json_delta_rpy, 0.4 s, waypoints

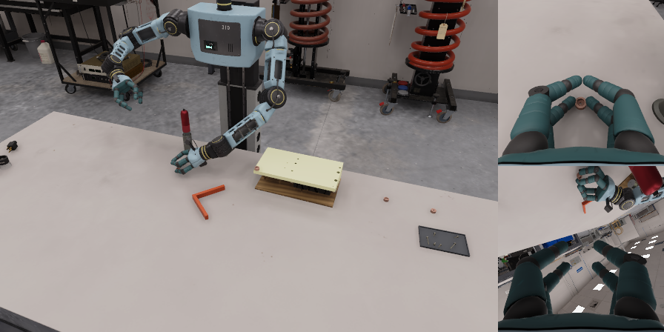R 483 -232 259, 52 74 -42, -59 67 45, 35, tips 18 -26 131, 19 25 131, -19 25 131, -19 -25 131. L 534 -33 31, 23 -85 -47, -97 -26 0, 0, tips 18 10 129, 19 -6 128, -19 -15 130, -19 15 130. Base. Camera 1589 687 929, -76 -28 -59, -35 94 0

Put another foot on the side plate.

{"right": {"position": {"x": -0.3, "y": 0.2, "z": 0.1}, "thumb": {"thumb_x": 0.0, "thumb_y": 0.7, "thumb_z": 0.0}, "index": {"index_x": 0.0, "index_y": -0.6, "index_z": -0.1}, "middle": {"middle_x": 0.0, "middle_y": 0.4, "middle_z": -0.1}, "ring": {"ring_x": 0.0, "ring_y": 0.3, "ring_z": 0.0}}, "left": {"position": {"x": -2.9, "y": 7.6, "z": 28.6}, "rotation": {"roll": 0.0, "pitch": 0.1, "yaw": -0.3}, "thumb": {"thumb_x": 0.0, "thumb_y": -0.1, "thumb_z": 0.2}, "index": {"index_x": 0.0, "index_y": -0.8, "index_z": -0.3}, "middle": {"middle_x": 0.0, "middle_y": 7.3, "middle_z": -2.3}, "ring": {"ring_x": 0.0, "ring_y": -6.4, "ring_z": -2.2}}, "base": {"forward": 0.1, "left": -0.2, "turn_left": 0.0}}
